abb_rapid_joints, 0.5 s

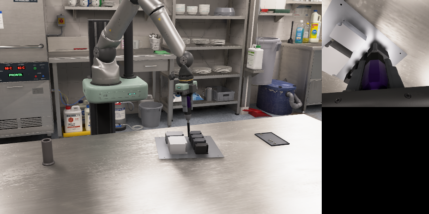R joints -25 36 16 113 -22 27 26, 430 307 156, 10 6 -99, -53 85 0, 31. Torso joints 582. Base. Camera 1755 -285 595, -90 31 -29, 32 95 2
MoveAbsJ [-24.9,35.8,16.5,113.3,-22.2,27.3,26.0], vmax, fine, tool0;
g_MoveTo 30.7;
Set_torso [582.0];
Set_base [0.0,0.0,0.0];

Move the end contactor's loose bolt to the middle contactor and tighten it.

MoveAbsJ [-23.5,36.2,18.4,113.8,-25.4,27.2,19.0], vmax, fine, tool0;
g_MoveTo 20.7;
